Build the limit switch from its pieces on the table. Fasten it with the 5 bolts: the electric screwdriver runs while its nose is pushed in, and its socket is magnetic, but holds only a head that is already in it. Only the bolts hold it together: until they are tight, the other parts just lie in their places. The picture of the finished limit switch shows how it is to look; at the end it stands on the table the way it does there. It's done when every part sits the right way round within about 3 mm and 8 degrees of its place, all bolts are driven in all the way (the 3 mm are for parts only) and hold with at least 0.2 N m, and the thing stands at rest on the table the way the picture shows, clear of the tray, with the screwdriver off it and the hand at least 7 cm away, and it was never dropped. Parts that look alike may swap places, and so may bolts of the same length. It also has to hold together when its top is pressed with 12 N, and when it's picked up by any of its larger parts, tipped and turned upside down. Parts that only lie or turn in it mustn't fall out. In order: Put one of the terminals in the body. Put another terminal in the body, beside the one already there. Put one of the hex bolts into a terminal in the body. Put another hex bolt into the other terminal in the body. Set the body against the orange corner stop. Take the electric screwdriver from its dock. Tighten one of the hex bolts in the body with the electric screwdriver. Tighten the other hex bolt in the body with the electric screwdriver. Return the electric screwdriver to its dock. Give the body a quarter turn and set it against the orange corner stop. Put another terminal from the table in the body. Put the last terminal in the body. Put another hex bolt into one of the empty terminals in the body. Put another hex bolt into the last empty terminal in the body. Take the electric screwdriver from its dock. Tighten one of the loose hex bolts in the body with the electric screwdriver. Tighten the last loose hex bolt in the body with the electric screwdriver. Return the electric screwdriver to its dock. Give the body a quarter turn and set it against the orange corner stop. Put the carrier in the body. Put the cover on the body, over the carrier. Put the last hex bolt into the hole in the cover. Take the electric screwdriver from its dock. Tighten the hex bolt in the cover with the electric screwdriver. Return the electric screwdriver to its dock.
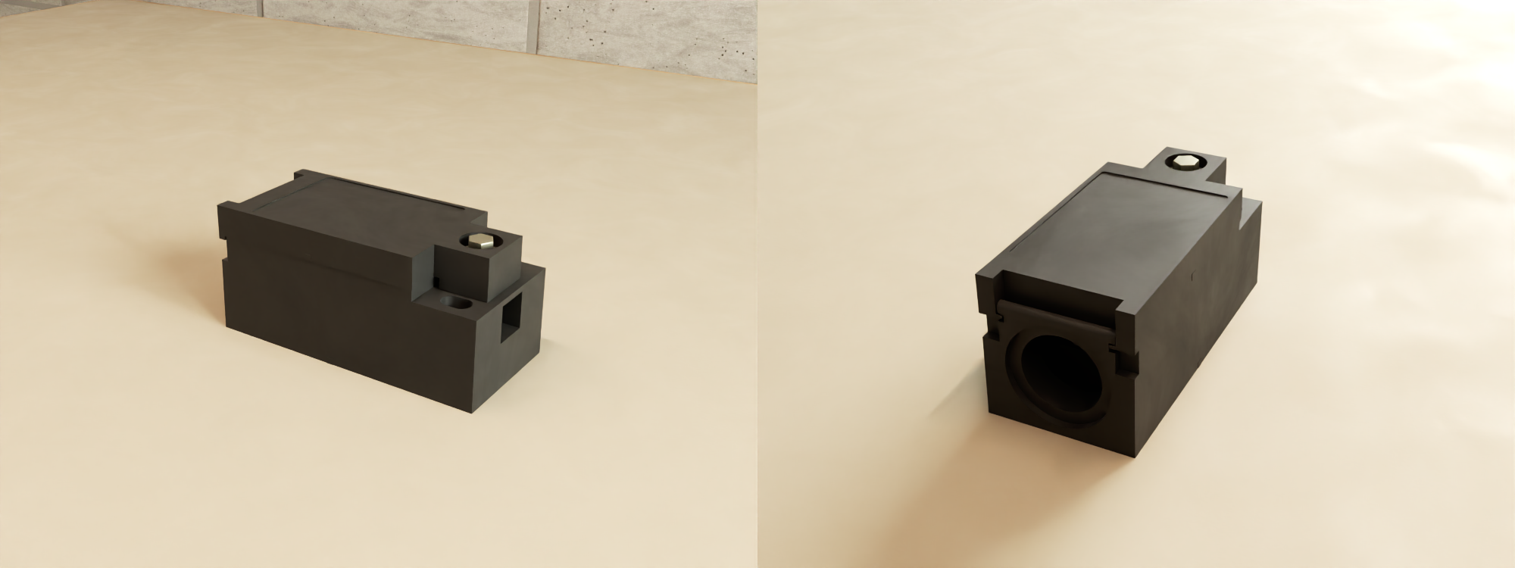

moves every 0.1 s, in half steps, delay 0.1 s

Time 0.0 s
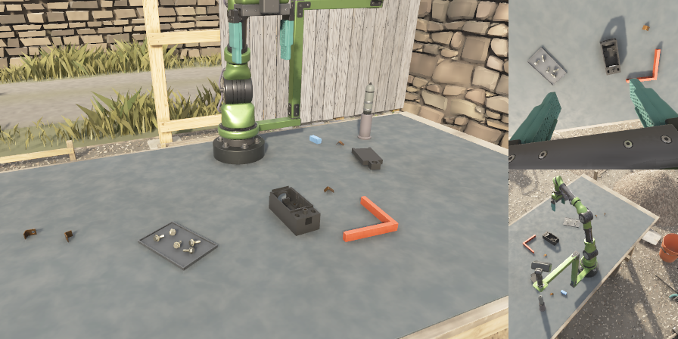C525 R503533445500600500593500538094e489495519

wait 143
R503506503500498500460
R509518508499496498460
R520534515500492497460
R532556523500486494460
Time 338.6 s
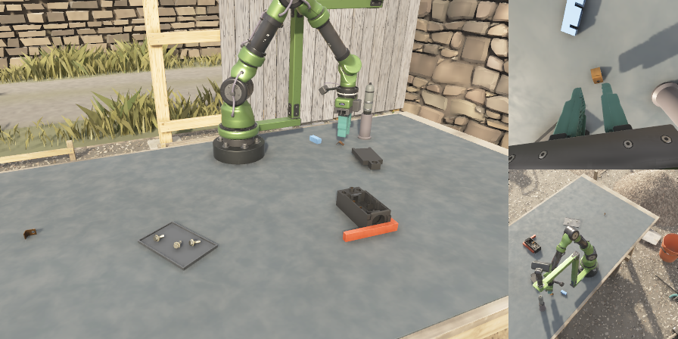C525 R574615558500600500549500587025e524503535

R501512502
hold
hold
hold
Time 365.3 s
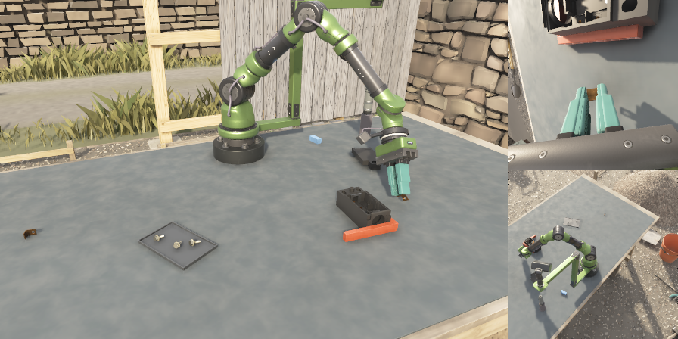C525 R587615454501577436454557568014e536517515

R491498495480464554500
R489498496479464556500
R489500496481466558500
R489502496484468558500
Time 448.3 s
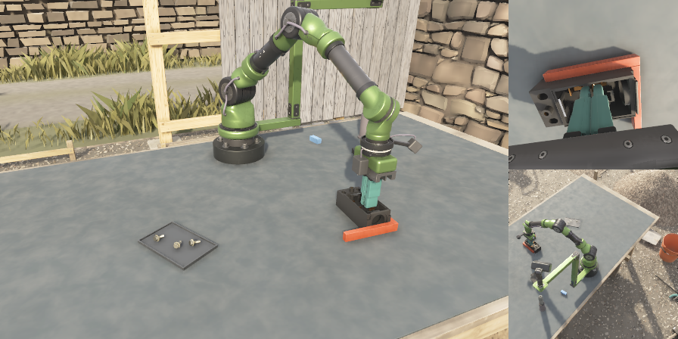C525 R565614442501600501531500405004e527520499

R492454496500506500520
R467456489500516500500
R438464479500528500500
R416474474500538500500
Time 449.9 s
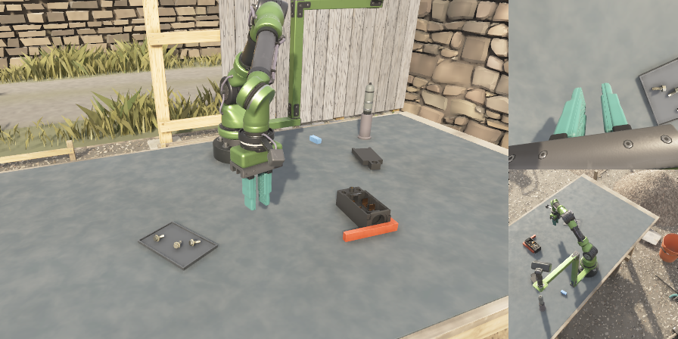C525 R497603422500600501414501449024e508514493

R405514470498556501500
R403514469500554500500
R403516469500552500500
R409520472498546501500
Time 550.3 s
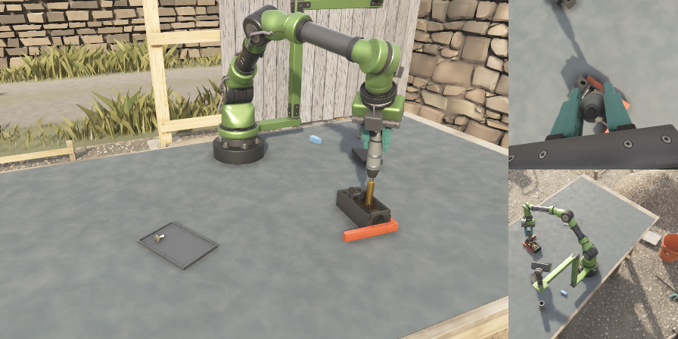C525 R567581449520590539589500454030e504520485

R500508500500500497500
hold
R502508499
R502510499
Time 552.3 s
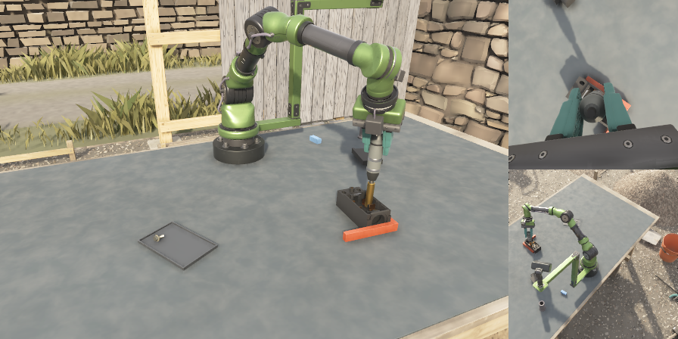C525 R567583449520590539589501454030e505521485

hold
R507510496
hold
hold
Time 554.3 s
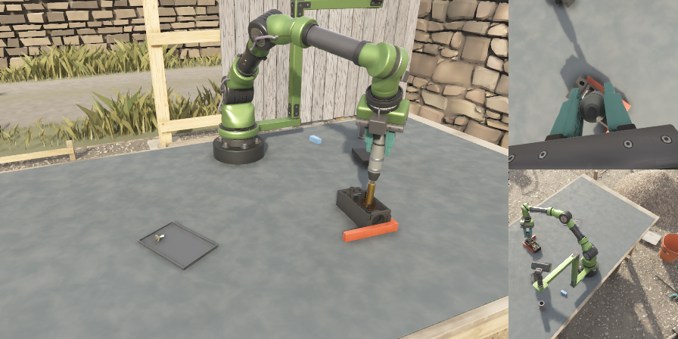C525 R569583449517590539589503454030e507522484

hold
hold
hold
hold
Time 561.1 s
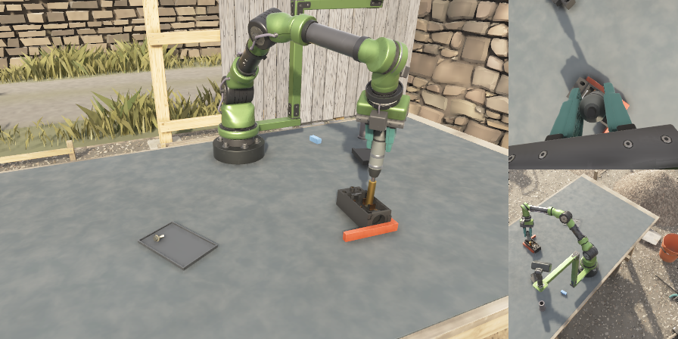C525 R568581449518590539589502454030e507521485

R494492500
R497490497
R499478498
R499464498500500500500
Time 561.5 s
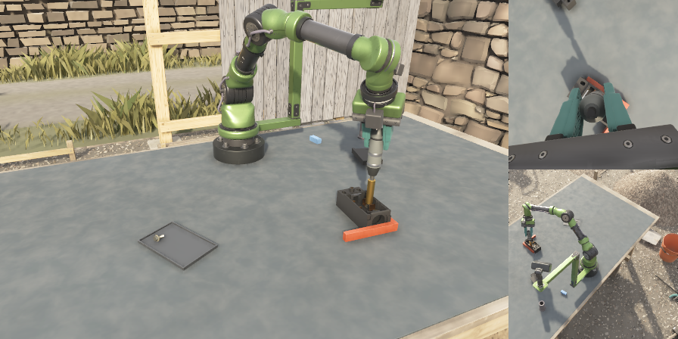C525 R567580450520590538589499454030e504519486

R500450513
R504440536500502500500
R512442563500504500500
R517456582500506500500
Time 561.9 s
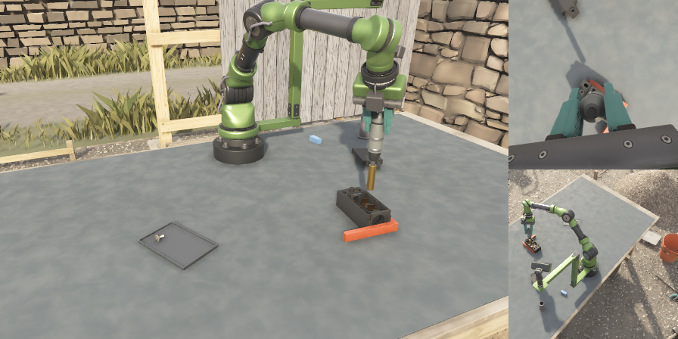C525 R567570453521590538589499454030e504515489

R522468594500506500500
R524476597500506500500
R525480599501506502500
R525482599501508502500
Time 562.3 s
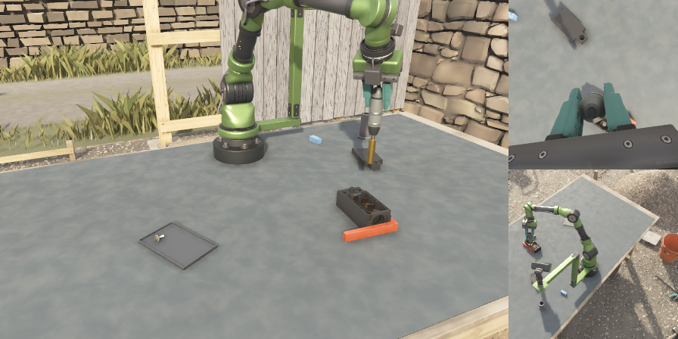C525 R572562472523590536586498450030e501504503

R527482597500508500500
R527484597500508500500
R527484597500508500500
R525486599500508500500
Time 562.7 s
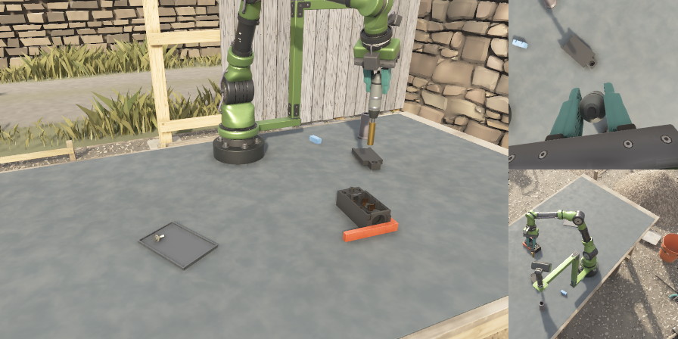C525 R578559494524590535583499445030e499498516

R523486598500510500500
R524486600502510499500
R525486599502508499500
R527486597500508500500
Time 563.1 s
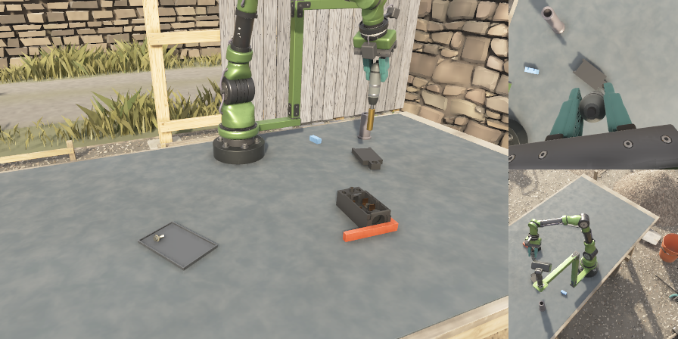C525 R583556515527590533579499439030e497494528

R528488599500510500500
R527490600500510500500
R525492599502508499500
R525494599502508499500
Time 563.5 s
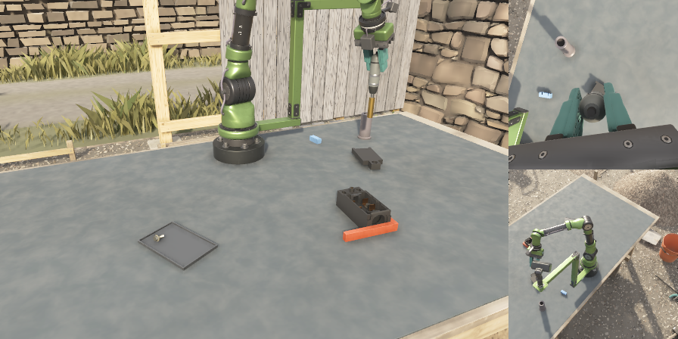C525 R588554534529590532575499434030e496493534

R525498602500508500500
R524500603500506500500
R524504600502506499500
R525508599502506499500
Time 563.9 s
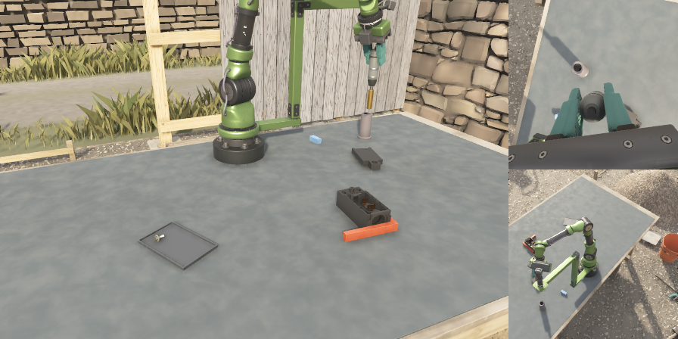C525 R594554559531590530571499430030e499494535

R524518587502506499500e545512488
R520526567
R514532538
R504532515500502500500
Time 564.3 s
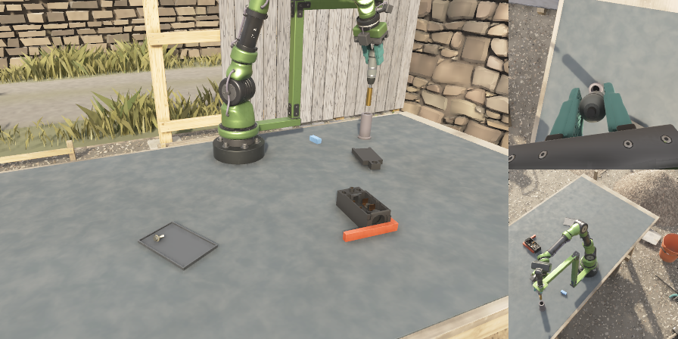C525 R599558578533590529569499427030e508496534

R500524503
R499510498
hold
hold
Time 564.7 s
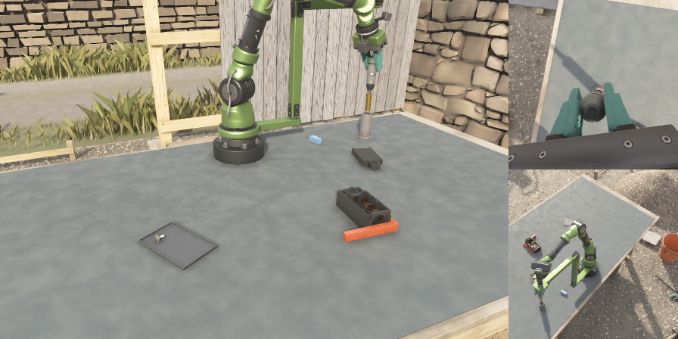C525 R600563580533590529568499427030e510497534

hold
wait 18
R500502500501500502500
R500506500
R500516500
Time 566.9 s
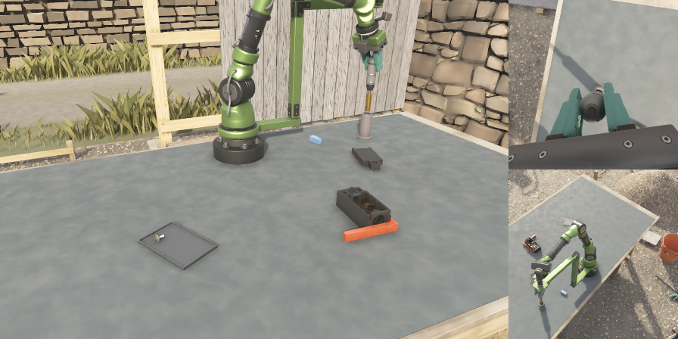C525 R600563580533590529568499427030e510497533

R498528501
R497540500
R497550500
R499554498
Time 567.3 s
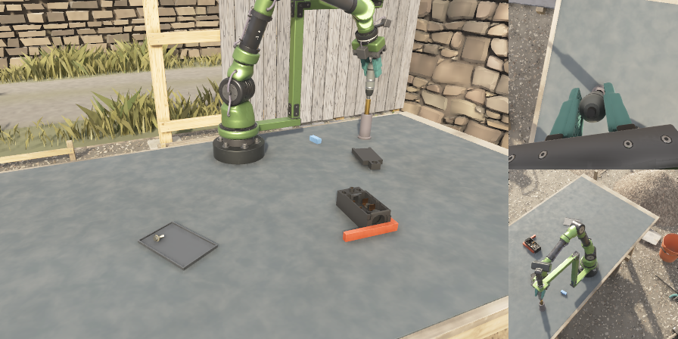C525 R600569580533590530568500427030e512497533

R498554501
R500550500
R502546499
R503534500
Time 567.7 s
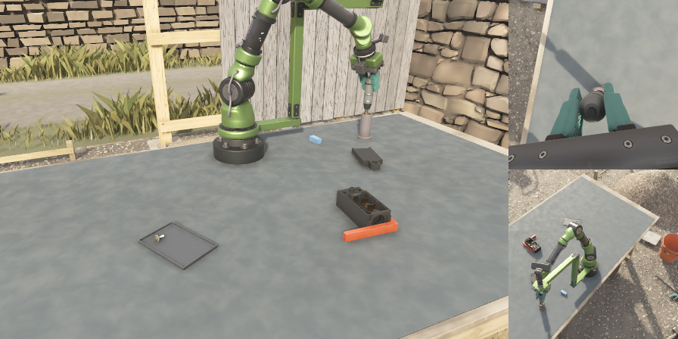C525 R600581580533590530568500427030e516499532

R500522500500500500520
R500510500
hold
hold
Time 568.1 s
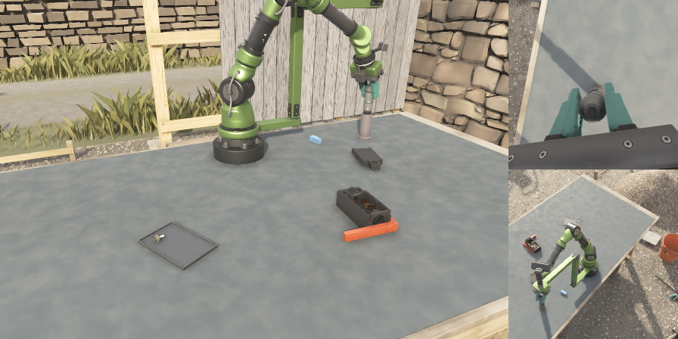C525 R600587580533590530568500427039e519500531

hold
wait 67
R500498500
R500484500
R500468500
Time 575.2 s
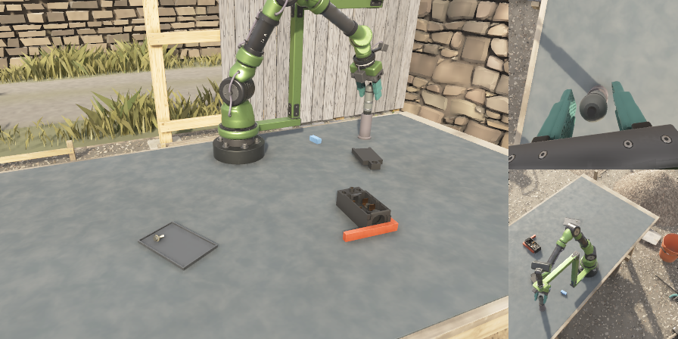C525 R600586580532590530568500427050e519500531

R500456500
R502452499
R502452499
R501452502
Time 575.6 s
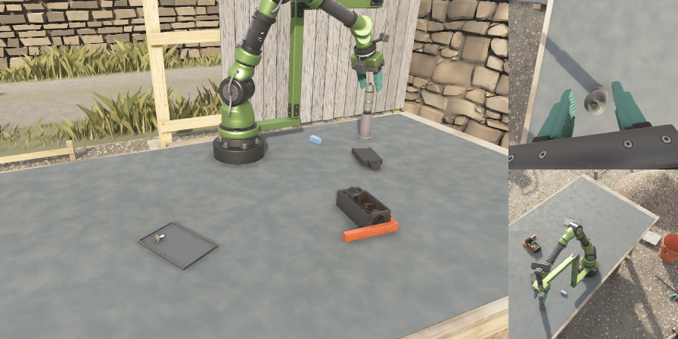C525 R600578580533590530568500427050e515499532

R500450503
R499452496
R492456472498496501500
R486466446496492501530
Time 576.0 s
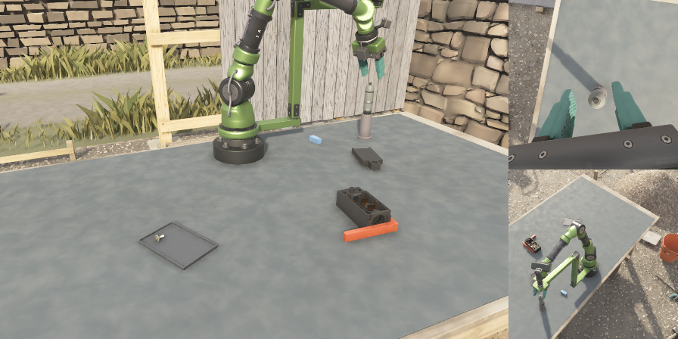C525 R600567579533590530568500427050e511497534

R481486422492488499500
R477506407492486499500
R472516401490484501500
R469518401488480502500
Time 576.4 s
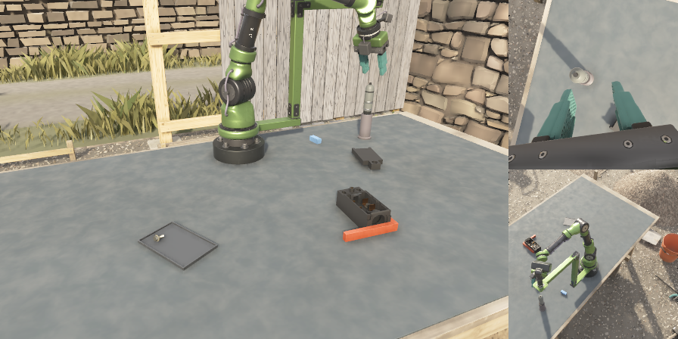C525 R596564564531591528574496432053e504495533

R470522402488478502500e484498484
R473526403486478502500
R474530404486478502500
R474528404487476503500
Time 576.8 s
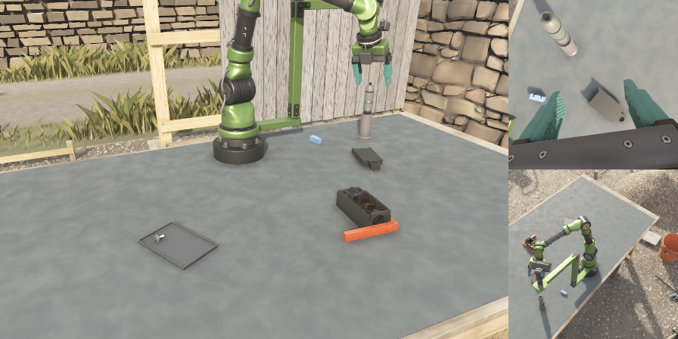C525 R590568542526594524583491445080e500494531

R471528404487476503500
R471526404486474502500
R471528407485474504500
R473530405485474504500
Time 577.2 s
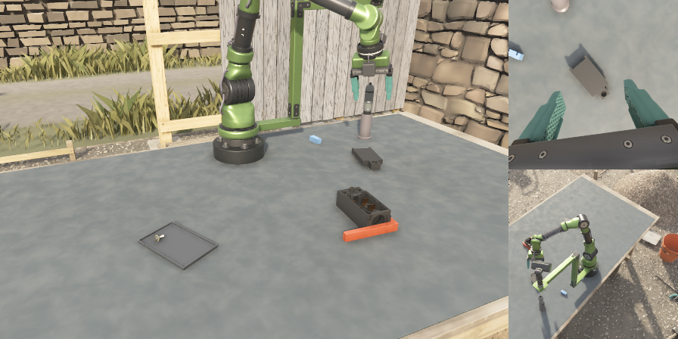C525 R584574522521596519592488462080e499495526

R473530405487472503500
R473528403488472505500
R473528403488474505500
R474532404488474505500e504520449
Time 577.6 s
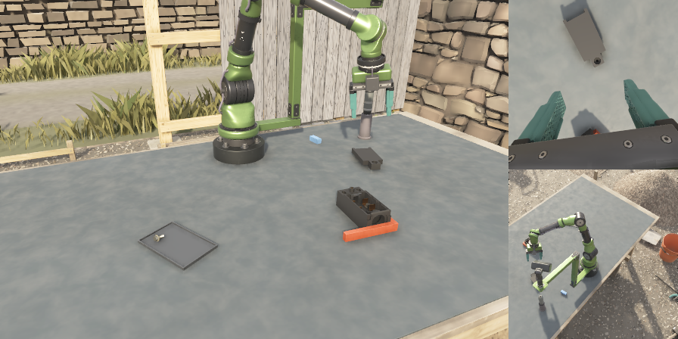C525 R578580501514598513598488483080e501498518

R474532407490474506500
R474532410490474506500
R472534408491476505500
R471534404491478505500
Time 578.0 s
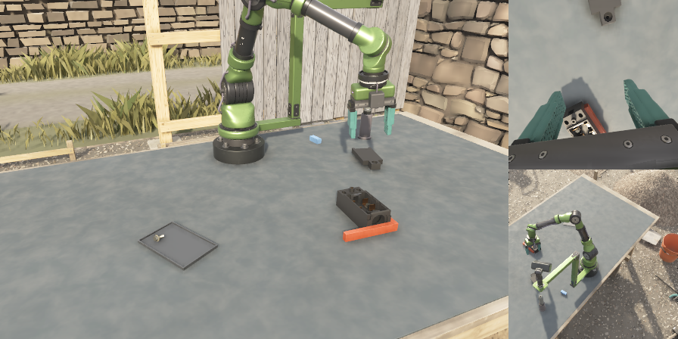C525 R572587481508599508600492504080e502502507

R474538404491478505500
R478540406491480505500
R477544410494482505500
R477548420495484504500
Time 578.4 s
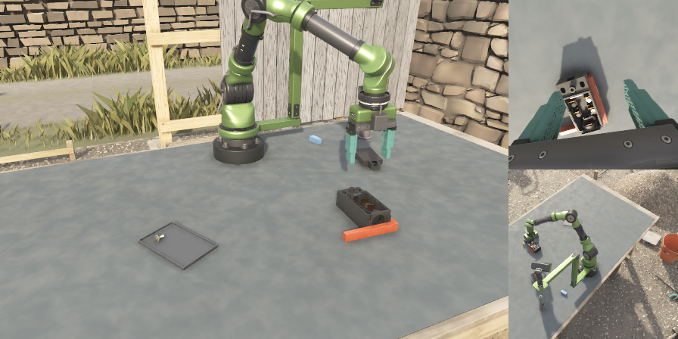C525 R567596460503600503598496521080e504509497

R480548436495488504500
R486544452497492503500
R494538474498494501500e501524476
R497530490
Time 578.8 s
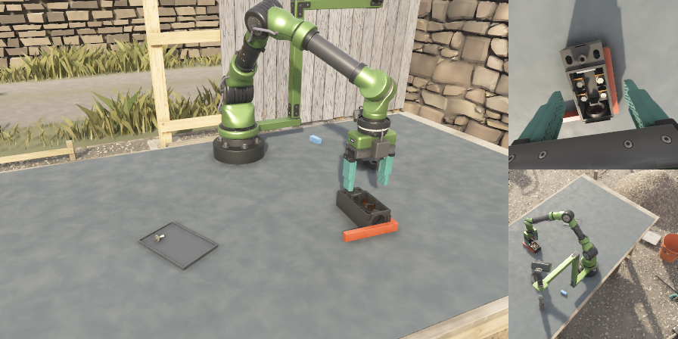C525 R562606445500600501595500530080e505517488

R500516497497498500500
hold
hold
hold
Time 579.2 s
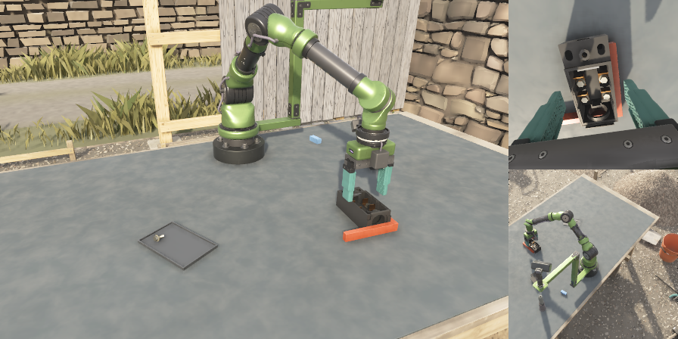C525 R562610444500600500595500532080e505519486

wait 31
R498508501
R498518501
R498524501500502500500
R498524501
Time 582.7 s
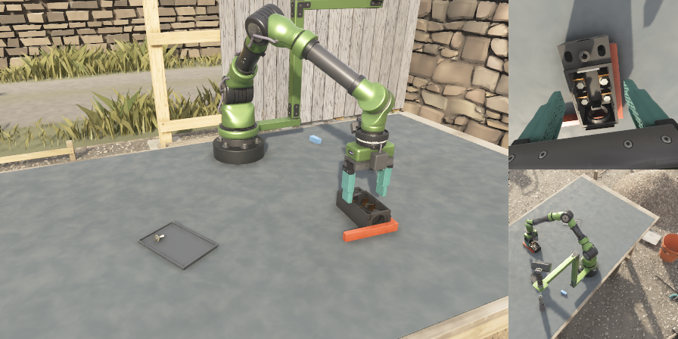C525 R562612444500600500595500532080e505520486

R498522501
R498520501
R500512500
hold
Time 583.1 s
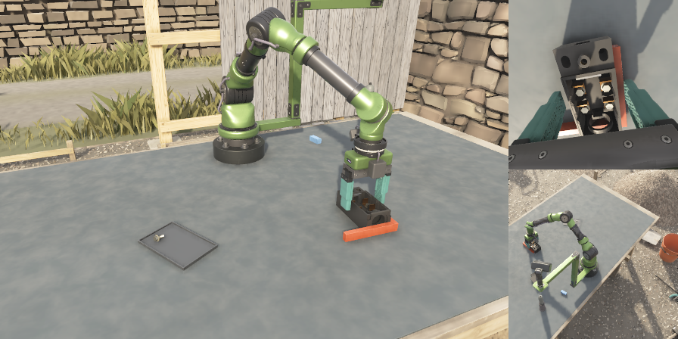C525 R562616444500600500595500531080e506521484

hold
R500500500500500500460
R500500500500500500460
R500500500500500500460
R500500500500500500460
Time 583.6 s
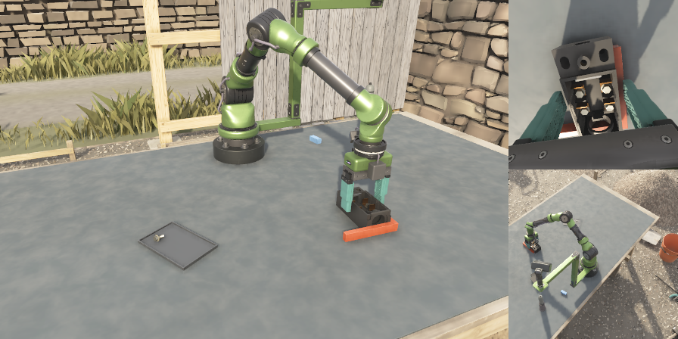C525 R562617444500600500595500531078e506522484

R500500500500500500460
R500500500500500500490
R500500500500500500490
R500500500500500500490
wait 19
R500498500
R500484500
R500470497500502500500
R499462496500514500500
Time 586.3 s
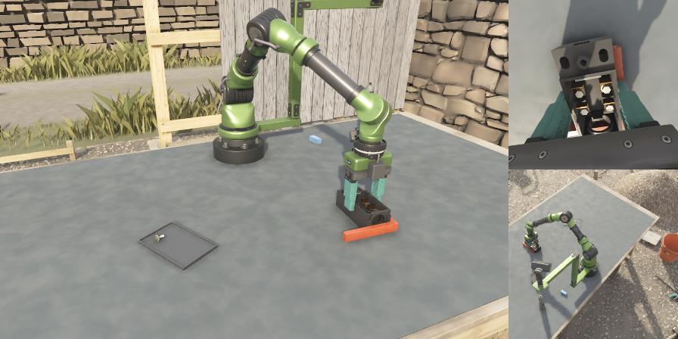C525 R562616445500600500595500531060e506521485

R498460494500530500500
R496466485499552498500
R489478483500570500500
R485488482500576500500e500496503
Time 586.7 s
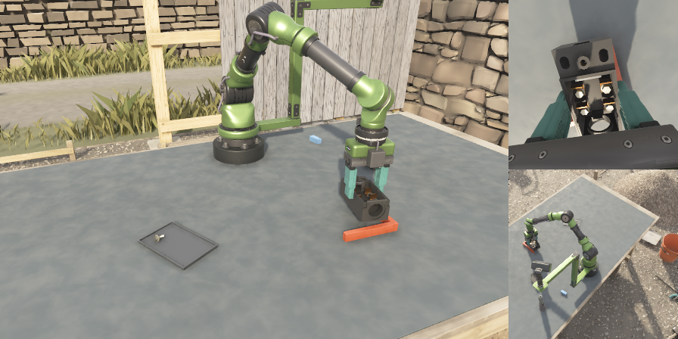C525 R561608443500600500600500509060e506518487

R486492480498576501500
R485496482500576500500
R486498483500576500500
R486500480500576500500
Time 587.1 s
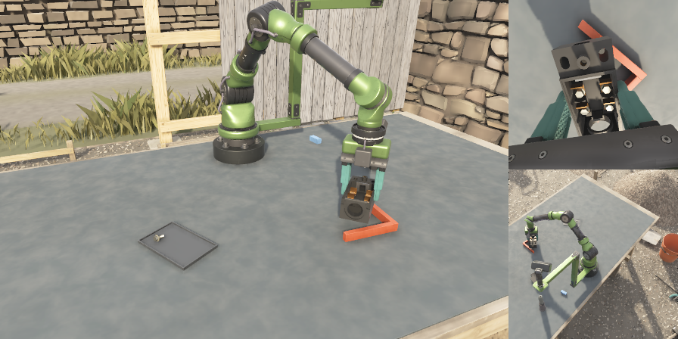C525 R558607439500600500589500454060e507517488

R486502480500574500500
R487508482498570501500
R491514484498560501500
R498524488500542500500e504514489
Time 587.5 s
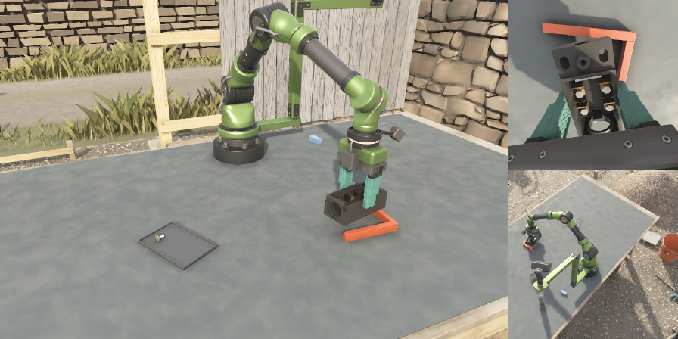C525 R555607436500600500556500417060e509518488

R502530493500524500500
R503528497
R504522499
R502514499
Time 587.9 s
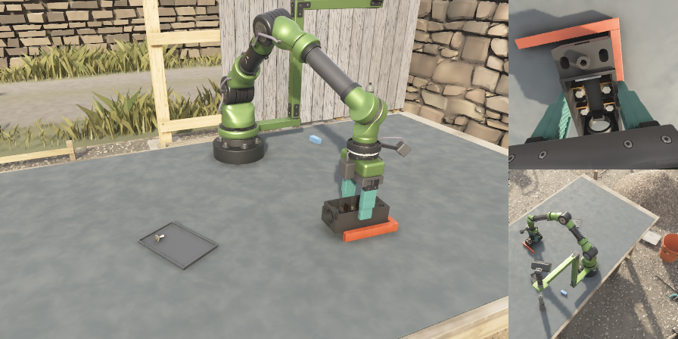C525 R555614433499600500531500405060e510521486

hold
hold
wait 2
R500498500500502500500
hold
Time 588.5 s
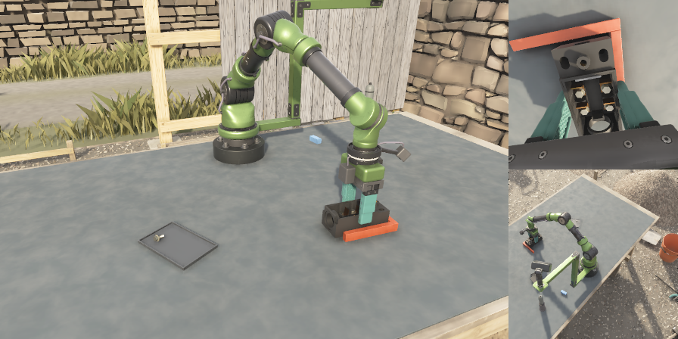C525 R555616433499600500532500405060e510522486

hold
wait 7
R502502499
R504504499
R506506498
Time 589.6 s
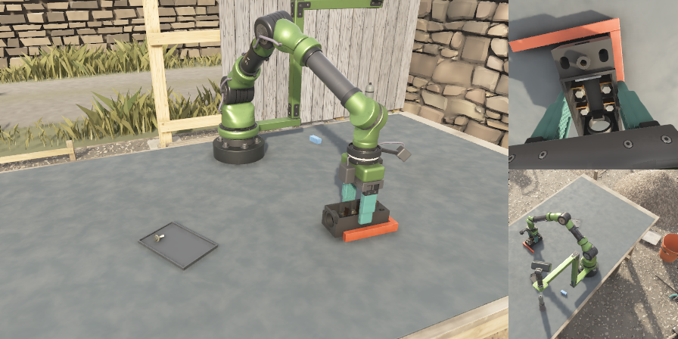C525 R555616433499600500531500405060e511522485

R506506498500500500516
R504502499
hold
hold
